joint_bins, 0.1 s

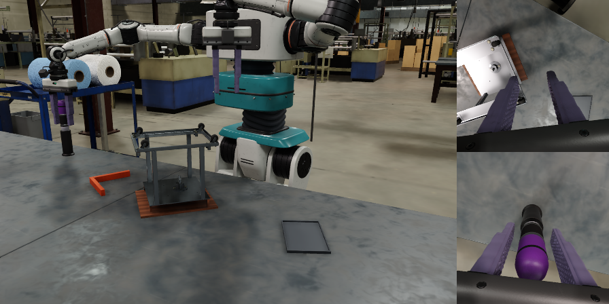R joints 100 67 -121 56 -74 73 -32, 466 -607 136, 1 0 -100, 32 -95 0, 56. L joints 100 41 -78 119 -74 102 -53, 355 142 318, -1 0 -100, -72 70 0, 44. Torso joints 396. Base. Camera 1189 857 459, -73 -62 -29, -65 76 0

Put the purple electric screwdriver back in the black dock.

134 129 129 129 125 134 129 112 128 128 128 128 128 128 128 87 128 128 128 128
